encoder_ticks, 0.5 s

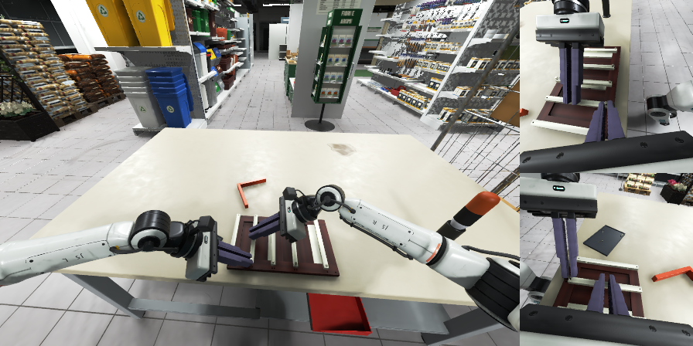R joints 54 30 -68 91 -88 55 -46, 467 46 38, 0 75 -66, 100 1 0, 9. L joints 53 58 -77 124 -108 44 -13, 384 59 35, 18 -65 -73, -96 -27 0, 6. Torso joints 298. Base. Head 4 38. Camera 156 6 520, 79 5 -61, 7 -100 0
2665,2391,1275,3086,1048,2671,1526,9,2652,2702,1174,3464,823,2546,1904,6,298,0,0,2048,2093,2480

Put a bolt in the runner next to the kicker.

2665,2390,1273,3083,1047,2672,1526,9,2649,2700,1172,3458,826,2542,1895,21,298,0,0,2048,2093,2480
